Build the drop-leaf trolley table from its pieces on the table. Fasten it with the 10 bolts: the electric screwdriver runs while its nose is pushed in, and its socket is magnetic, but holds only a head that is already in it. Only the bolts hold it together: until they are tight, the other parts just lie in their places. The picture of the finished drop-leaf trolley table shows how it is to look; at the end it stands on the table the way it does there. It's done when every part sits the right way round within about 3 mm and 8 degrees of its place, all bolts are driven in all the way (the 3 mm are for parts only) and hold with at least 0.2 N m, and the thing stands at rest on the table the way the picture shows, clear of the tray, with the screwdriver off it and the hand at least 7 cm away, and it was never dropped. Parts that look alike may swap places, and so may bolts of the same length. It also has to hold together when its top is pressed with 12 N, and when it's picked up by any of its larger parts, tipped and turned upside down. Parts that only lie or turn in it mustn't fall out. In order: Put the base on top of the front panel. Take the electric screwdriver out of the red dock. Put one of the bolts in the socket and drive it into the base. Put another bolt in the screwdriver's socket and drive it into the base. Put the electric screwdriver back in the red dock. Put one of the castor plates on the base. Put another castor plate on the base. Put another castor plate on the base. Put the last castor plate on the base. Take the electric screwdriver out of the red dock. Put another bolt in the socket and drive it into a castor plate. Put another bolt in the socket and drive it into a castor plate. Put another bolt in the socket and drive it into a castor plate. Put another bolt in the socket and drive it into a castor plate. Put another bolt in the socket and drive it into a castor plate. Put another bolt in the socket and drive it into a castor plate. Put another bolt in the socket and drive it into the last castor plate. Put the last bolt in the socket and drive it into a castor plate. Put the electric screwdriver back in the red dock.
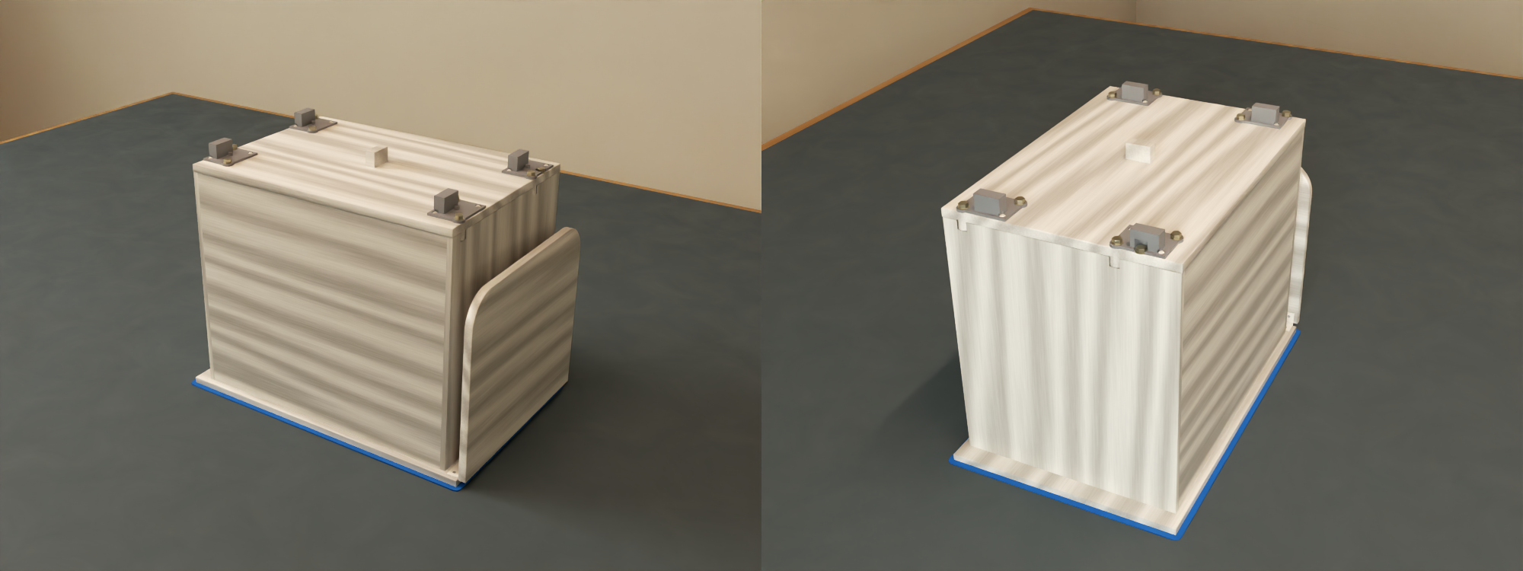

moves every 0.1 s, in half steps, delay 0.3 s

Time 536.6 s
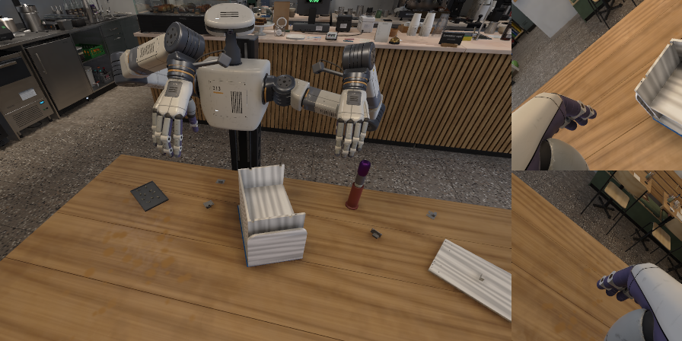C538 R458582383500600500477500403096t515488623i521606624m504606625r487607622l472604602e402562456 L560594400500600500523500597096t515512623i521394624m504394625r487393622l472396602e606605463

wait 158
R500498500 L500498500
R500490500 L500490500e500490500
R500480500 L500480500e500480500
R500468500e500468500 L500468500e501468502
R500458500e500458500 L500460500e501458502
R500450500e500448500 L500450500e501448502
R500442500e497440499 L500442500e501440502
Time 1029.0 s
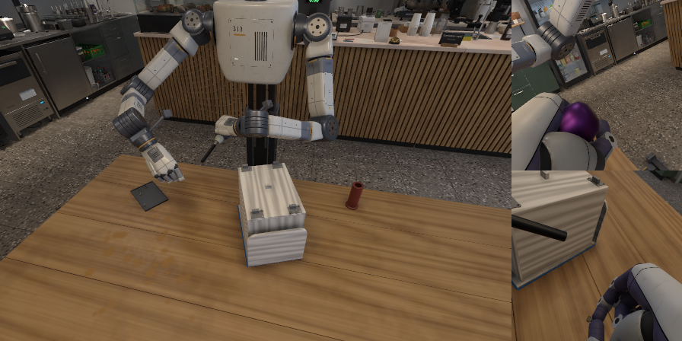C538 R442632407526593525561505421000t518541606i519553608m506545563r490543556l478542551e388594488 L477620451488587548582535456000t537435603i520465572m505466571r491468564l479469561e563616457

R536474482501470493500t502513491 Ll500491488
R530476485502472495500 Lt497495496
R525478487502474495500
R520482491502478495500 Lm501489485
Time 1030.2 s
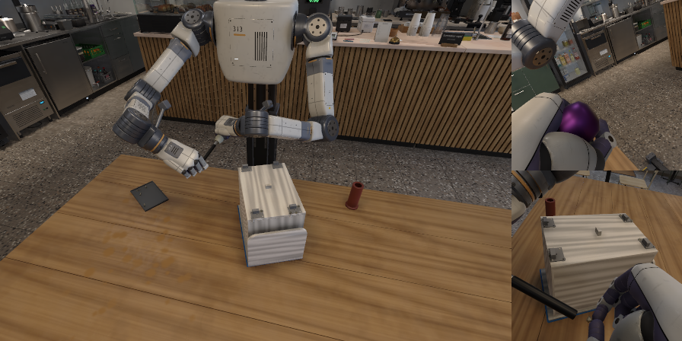C538 R458620404521590538588500453000t518541606i519553608m506545563r490543556l478542551e399590471 L477620451488587548582535456000t536435601i519465572m505466571r491468564l478469561e563616457

hold
Li502492481
hold
hold
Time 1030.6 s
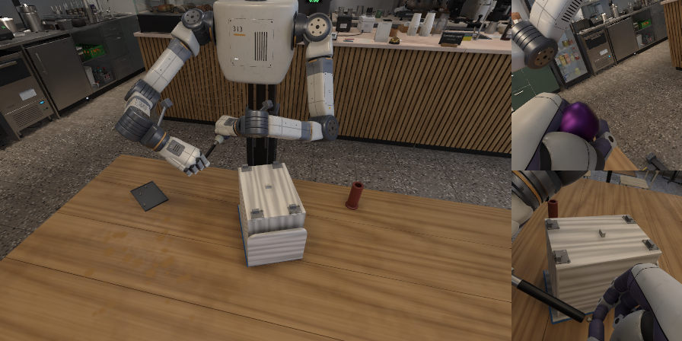C538 R458620405521590539588500453000t518541606i519553608m506545563r490543556l478542551e399590471 L477620451488587548582535456000t537435602i519465572m506466571r491468564l478469561e563616457

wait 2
R501500502
R500502504
R500500504
R500498504
R502498504
R502500506 Lm501489486
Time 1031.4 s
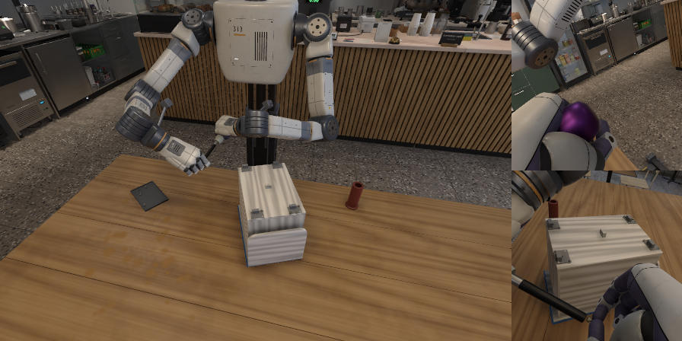C538 R458620406521590539588500453000t518541606i519553608m506545563r490543556l478542551e399591471 L477620451488587548582535456000t537435602i519465572m506466571r491468564l478469561e563616457

R503502503
R503504503
hold
R501500502i502489494
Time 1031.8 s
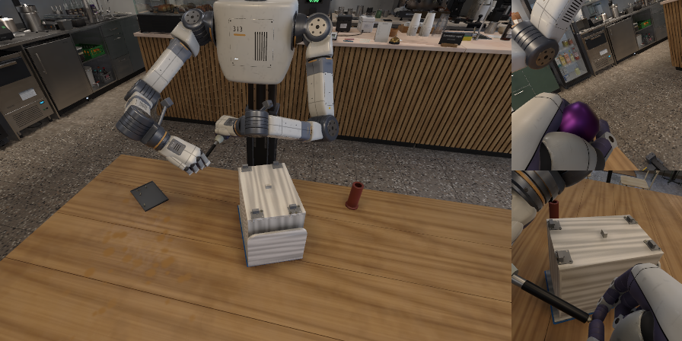C538 R458620406521590539588500453000t518541606i519553608m506545563r490543556l478542551e399591472 L477620451488587548582535456000t537435602i519465572m505466571r491468564l478469561e563616457

R497496503e492494501 Lt497494496r498490492
R494492502
R496492502
R502494499
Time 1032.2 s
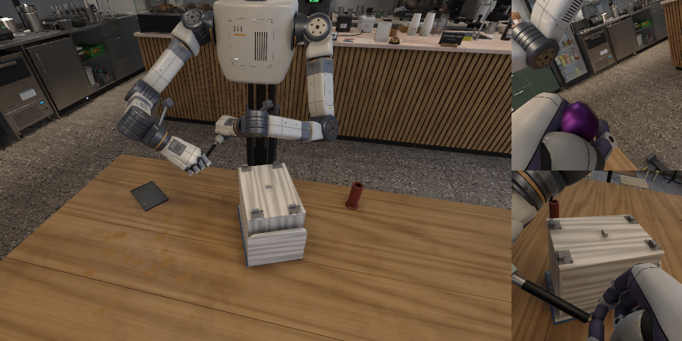C538 R459620406521590539588500453000t518541606i520553608m506545563r490543556l478542551e398591472 L477620451488587548582535456000t537435602i519465572m505466571r491468564l478469561e563616457

R506500498 L501500497500498500500
R506504499 Lr499490492
R501504502 Li503492482
R495502504
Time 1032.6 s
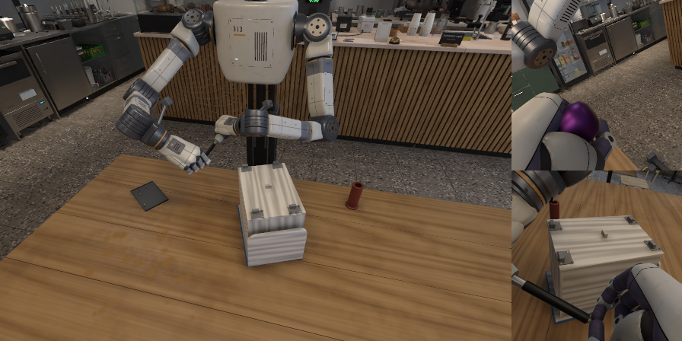C538 R459619406521590539588500453000t518541606i520553608m506545563r490543556l478542551e398590472 L477620451488587547582535455000t536435601i519465572m505466571r490468564l478469561e563616457

R497498503
R501496502
R504496505
R507498510 Lt498495497
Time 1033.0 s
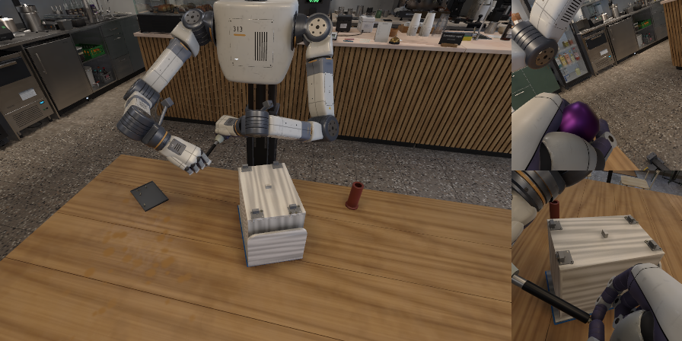C538 R458620406521590539588500453000t518541606i520553608m506545563r490543556l478542551e398590472 L477620451488587547582536455000t536435601i520465572m505466571r491468564l478469561e563616457

R508498514
R506498515
Li502492482
R504502509 Lr499490492
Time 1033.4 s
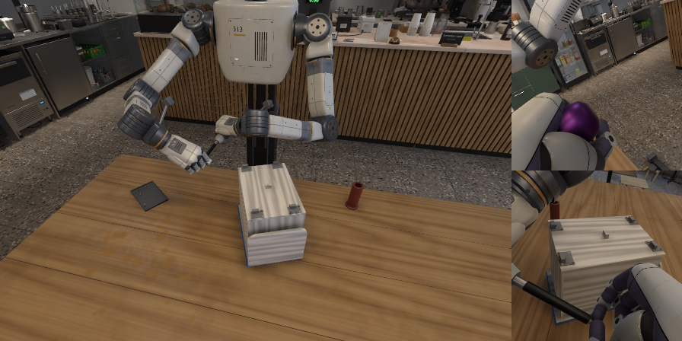C538 R459619407521590539588500453000t517541606i520553608m506545563r490543556l478542551e398591473 L477620451488587547582536455000t537435601i520465572m505466571r491468564l478469561e564616457

R505502507
R504502505
R500502500
R498502496 Lm502489487
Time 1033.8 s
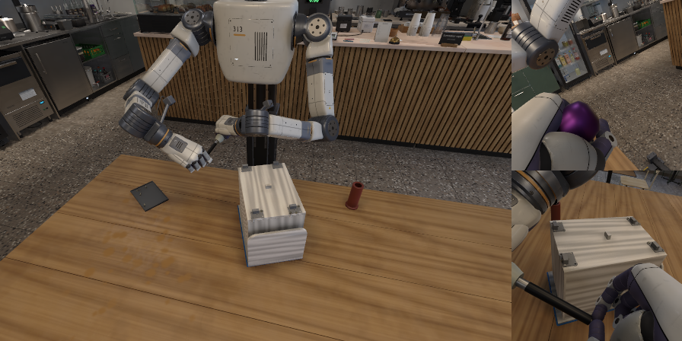C538 R459619408521590539588500452000t518541606i520553608m506545563r490543556l478542551e397591473 L477620451488587547582536455000t537435601i520465572m505466571r491468564l479469561e564616457

R498502494 Lt497495498i501492482
R498502494
R497500497
hold
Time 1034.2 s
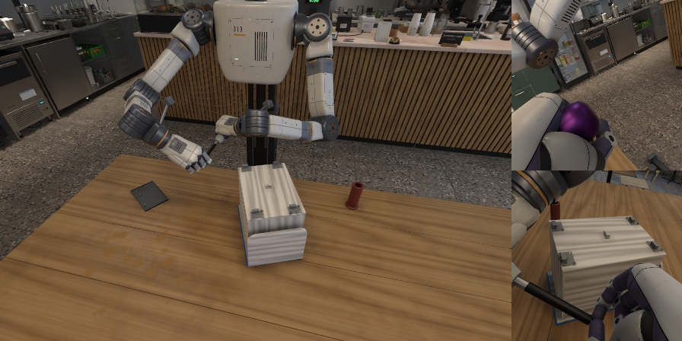C538 R459619407521590539588500453000t518541606i520553608m506545563r490543556l478542551e398591472 L477620451488587547582536456000t537435601i520465572m506466571r491468564l478469561e564616457

hold
Lm501489486
Ll499490487
hold
R500502500t502511492i501491495
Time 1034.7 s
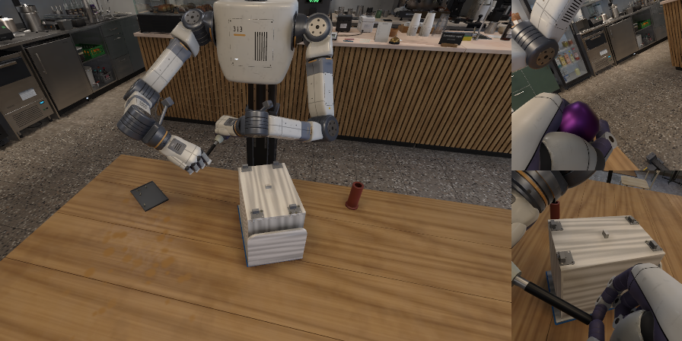C538 R459620407521590539588500453000t518541606i520553608m506545563r490543556l478542551e398590472 L477620450488587548582536455000t537435602i519465572m506466571r491468564l478469561e563616456

Rt501505497i500496498 Lt497494496
Rt500499500i500501500
Rt500497500i500503500
Rt500495500i500504500
Rt500496500
Ri500502500m500499503r500499502l500499501
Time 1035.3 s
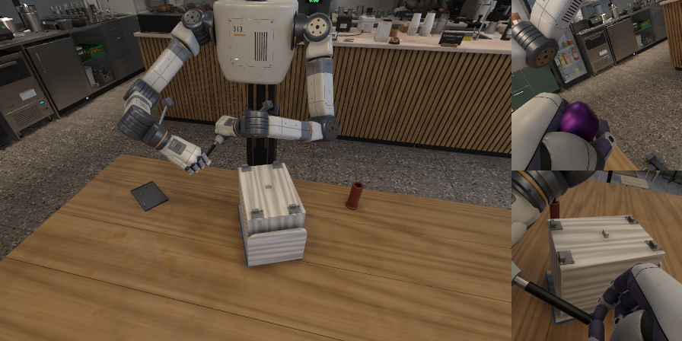C538 R459620407521590539588500453000t518541606i519553608m506545563r490543556l478542551e398590472 L477620450488587548582536456000t536435602i519465572m506466571r491468564l478469561e563616456

Rm500500506r500498504l501497503 Li502493482
Rt500497500i499503500m500500506r500499503l501499503 Ll500489487
Ri499503500m500500506r500499506l501499505
Rm500499505l501499504
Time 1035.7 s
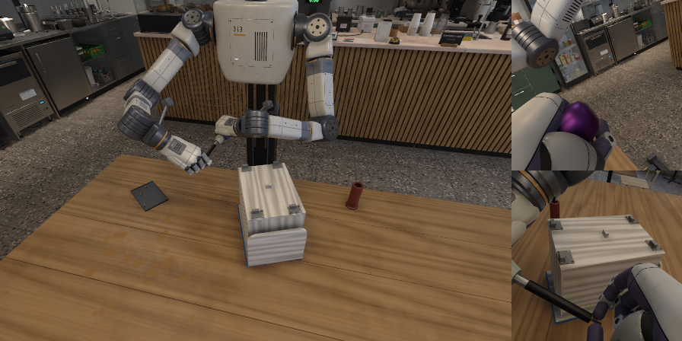C538 R459620407521590539588500453000t518537606i519557608m506544565r490542557l478542552e398590472 L477620450488587548582536456000t536435602i519465572m506466571r491468564l478469561e563616457

Rm500500502r500499505l500499504
Rm500500502r500500502l500499502
R499500498m500500502r500500502l500500502
R498500496m500500502 L501498502
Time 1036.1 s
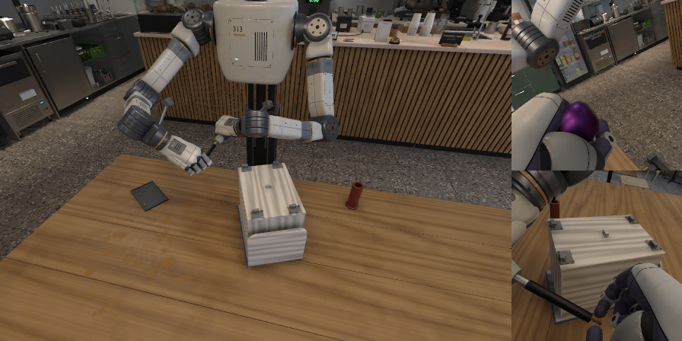C538 R459620407521590539588500453003t518534606i518560608m506543572r490541563l479539557e398590472 L477620450488587548582536456000t536435602i520465572m506466571r491468564l479469561e563616457

R493496490 L505496513
R490492482 L511492526
R488490477496500500500 L515488524503498501500
R492488475493502499500 L515484509509494501500
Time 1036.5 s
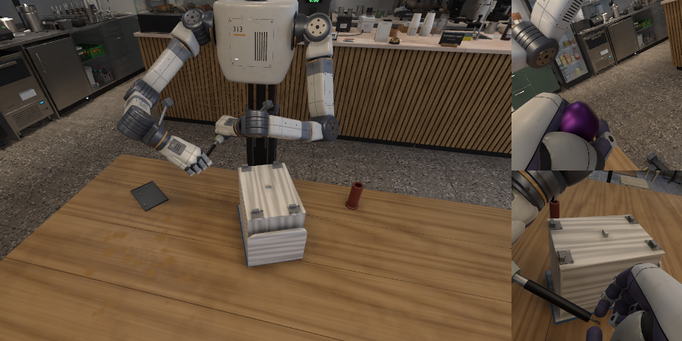C538 R458620406521590539588500453003t518533606i518560608m506543574r490540566l479539560e398590472 L477620451488587548582536456000t536435602i520465572m506466571r491468564l479469561e564616457

R493488468488504498500 L515476489518488501500t498495497l499490488
R495486463484504498500 L514470472524484501500
R496486456478506499500 L514462457529480501500
R499482452475508498500 L511456443530478500500
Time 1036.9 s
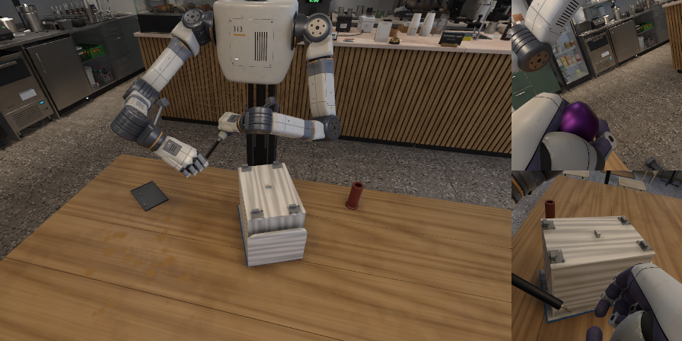C538 R456618401522591536588498452003t518533606i518560608m506543574r490541566l479539560e399588469 L480617454486585551584538460000t536435602i520465572m506466571r491468564l479469561e567617459

R504482448473508498500 L508450433531478502500
R509482444471508497500 L506448423533478501500m501489486
R518484440471508497500 L507446414533478501500
R525486441470510495500 L505448409533478501500
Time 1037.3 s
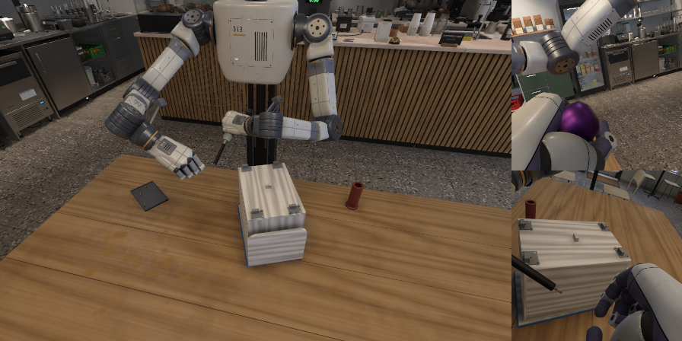C538 R456615392525595521585489449003t518533606i518560608m506544574r490541566l479539560e400588468 L482609446478573565588544480000t537435602i520465572m506466571r491468564l478469561e567616458

R528488444472510497500 L506448408531478502500
R532490452475508498500 L505450411530478500500
R532490458478506499500 L507452414530478500500
R532494462480504498500 L507456419530478500500
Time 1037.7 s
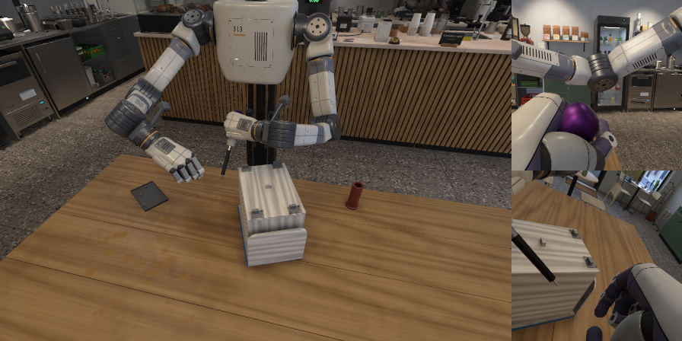C538 R460612379527596500582477448003t518533606i518560608m506544574r490541566l479539560e404588465 L483598429466555576588547505000t537435602i520465572m505466571r491468564l478469561e565612451

R527496471486504497500 L510458417531478502500
R521498478488504498500 L511460415531478502500l500489488
R512498488 L512460410532478499500
L510460407532476499500t497495497
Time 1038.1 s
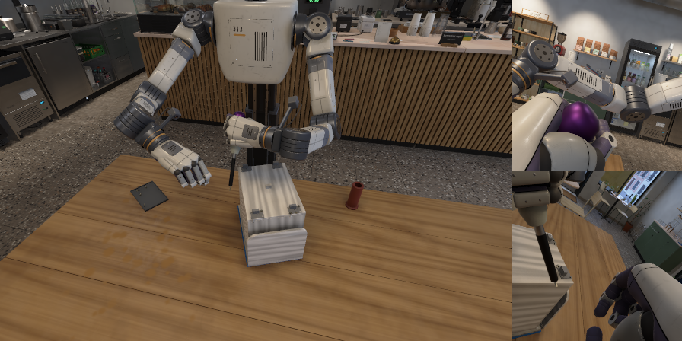C538 R466610370529595485580468449003t518533606i518560608m506544574r490541566l479539560e409589463 L484588412454538581586543528000t537435602i520465572m505466571r491468564l478469561e563608445

L511462404530476500500
L511464404530478500500
R500500500 L510466411530478500500
L509470420530476500500
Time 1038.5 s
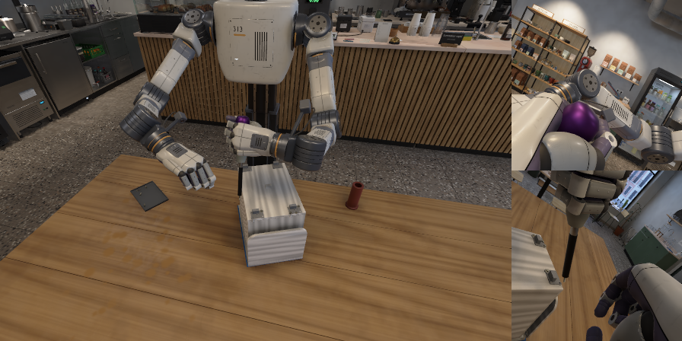C538 R468610368529594481579466449003t518533606i518560608m506544574r490541566l479539560e410590463 L485579393441518579579534551000t537435601i520465572m505466571r491468564l479469561e561602438

L508476438530478500500
L505484456529480501500
L502492475523484499500
L502500488517486499500
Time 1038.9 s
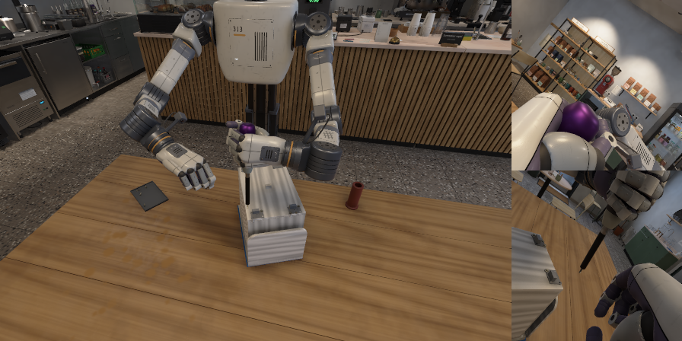C538 R468610368529594481579466449003t518533606i518560608m506544574r490541566l479539560e410590462 L487572375430501571570522568000t536435601i520465572m505466571r491468564l479469561e560597434

L501516497
L500536500
L500542500l499490488
L500540500501500497500
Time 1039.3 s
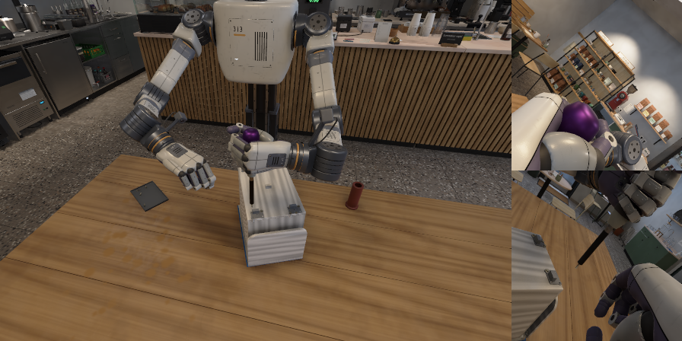C538 R468610368529594481579466449003t518533606i518560608m506544574r490541566l479539560e410590462 L487571370423490563562510578000t536435601i520465572m505466571r491468564l479469561e561599436

L500526500
hold
hold
hold
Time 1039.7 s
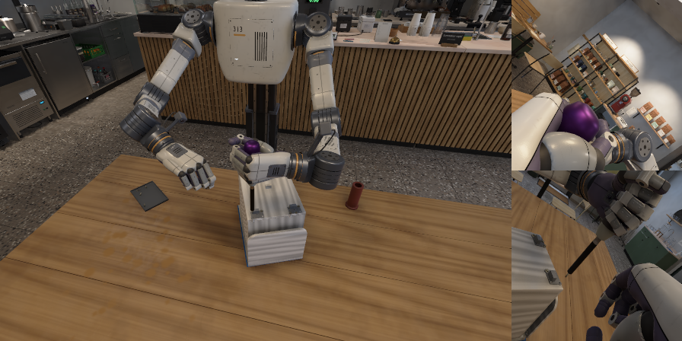C538 R468610368529594481579466449003t518533606i518560608m506544574r490541566l479539560e410590462 L487579370422490562562509578000t536435601i520465572m505466571r491468564l478469561e560601437

hold
hold
hold
hold
Lm501489485
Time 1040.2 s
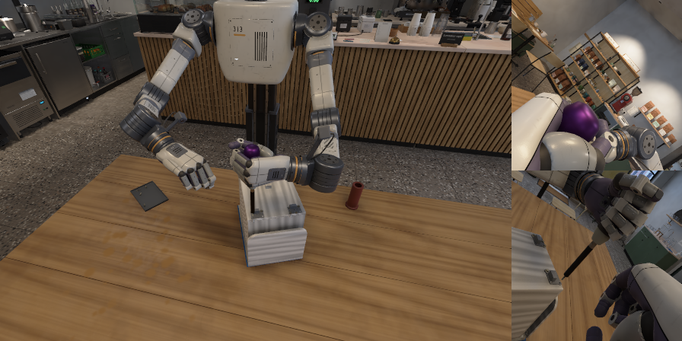C538 R468610368529594481579466449003t518533606i518560608m506544574r490541566l479539560e410590462 L487580370422490562562509578000t536435601i520465572m505466571r491468564l478469561e560601437

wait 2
L500502500
L500508500
L498512501l500489488
L498512501
L500508500m502489486
L504504498
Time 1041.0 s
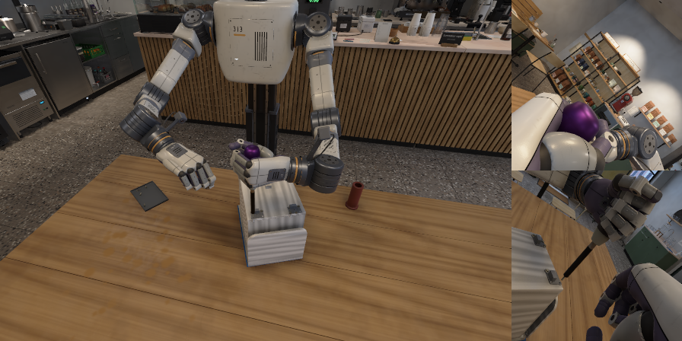C538 R468610368529594481579466449003t518533606i518560608m506544574r490541566l479539560e410590462 L487581370423490562562509578000t536435601i520465572m505466570r491468564l478469561e560601437

L502502499
L498502501t497494497
L495502504
L495502504
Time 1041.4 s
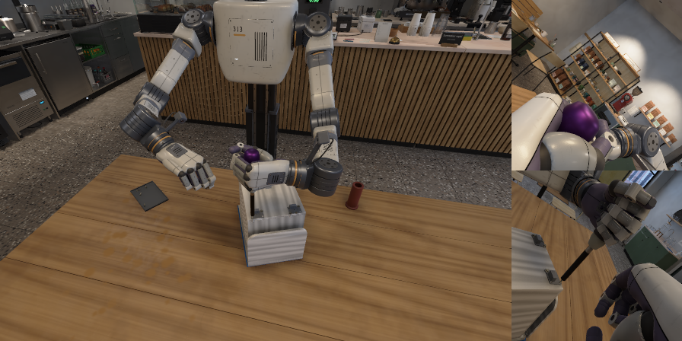C538 R468610368529594481579466449003t518533606i518560608m506544574r490541566l479539560e410590462 L487582370423489562562509578000t536435601i520465572m506466570r491468564l479469561e560601437

L495502504
L496502502
L499502498m501489486
L503500497
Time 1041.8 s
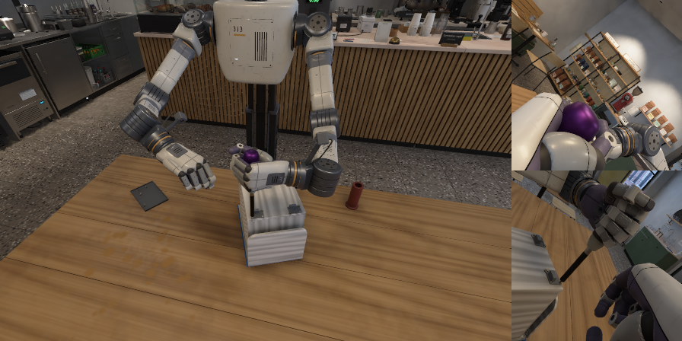C538 R468610368529594481579466449003t518533606i518560608m506544574r490541566l479539560e410590462 L487583370422490562562509578000t536435602i520465572m506466570r491468564l479469561e559601438

L503500497t498495497
L506500498
Ll499490488
L505502502
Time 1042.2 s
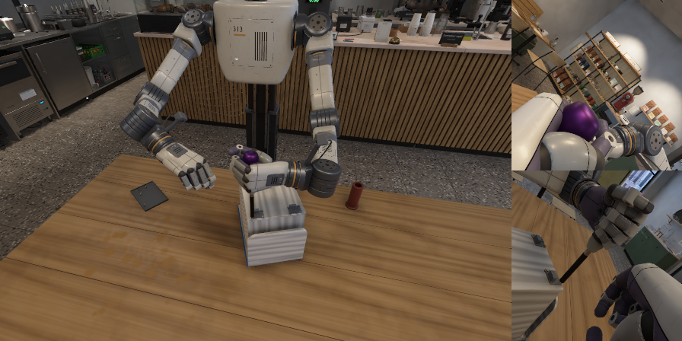C538 R468610368529594481579466449003t518533606i518560608m506544574r490541566l479539560e410590462 L487584370422490562562509578000t536435602i520465572m505466570r491468564l479469561e559601437

hold
L500502504r498490492
L497502503
L495502504
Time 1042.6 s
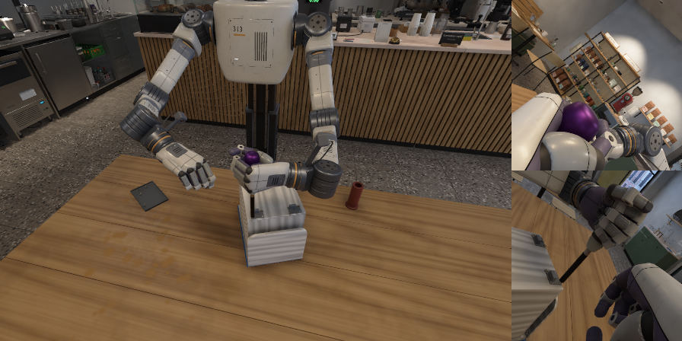C538 R468610368529594481579466449003t518533606i518560608m506544574r490541566l479539560e410590462 L488584370423489562562509578000t537435602i520465572m505466570r491468564l478469561e559601437

L496500502
L499500498r499490492
hold
L501500497
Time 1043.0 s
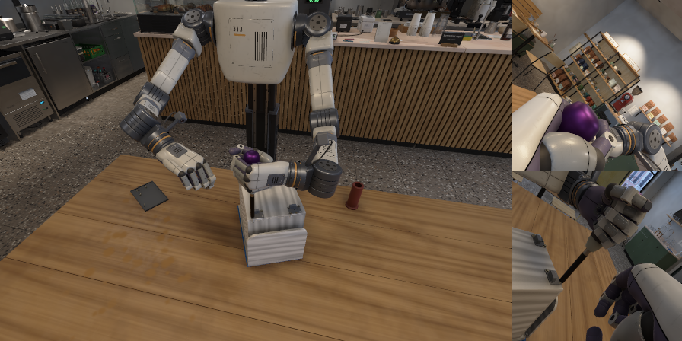C538 R468610368529594481579466449003t518533606i518560608m506544574r490541566l479539560e410590462 L487584370423491563562510578000t537435602i520465572m505466570r490468564l478469561e559601438

hold
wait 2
Lt497495498
hold
Ll500489489
